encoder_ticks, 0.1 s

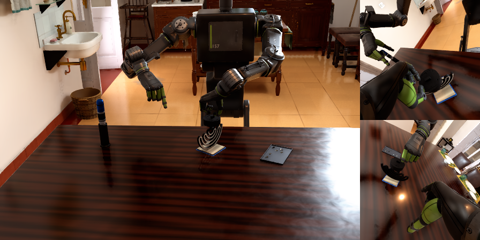R joints 32 50 -14 102 77 -85 -20, 475 -290 217, -5 5 -100, 70 71 0, 71, tips 15 -13 123, 15 103 124, 6 44 74, -10 40 66, -21 39 59. L joints 73 -1 -69 40 105 -89 -86, 505 -57 170, -7 -3 -100, 57 82 -7, 5, tips 18 -32 106, 18 -61 107, 6 -44 74, -10 -40 66, -21 -39 59. Torso joints 451. Base. Camera 2046 0 828, -91 -11 -40, -11 99 -4
2412,2620,1890,3214,2921,1083,1822,71,15,-13,123,15,103,124,6,44,74,-10,40,66,-21,39,59,2884,2038,1259,2507,3237,1030,1070,5,18,-32,106,18,-61,107,6,-44,74,-10,-40,66,-21,-39,59,451,0,0,2048

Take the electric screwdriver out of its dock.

2412,2620,1890,3213,2921,1083,1822,71,15,-12,123,15,106,124,6,44,74,-10,40,65,-21,39,59,2886,2039,1260,2510,3237,1029,1073,5,18,-33,106,17,-61,107,6,-44,75,-10,-40,66,-21,-39,59,451,0,0,2048
